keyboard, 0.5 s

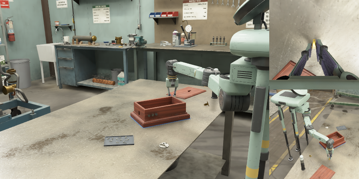R 249 567 1759, 0 100 0, -100 0 7, 13. Base. Camera 1359, -1 27 96, 100 3 0

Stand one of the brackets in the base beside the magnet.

> r7 s1 x13
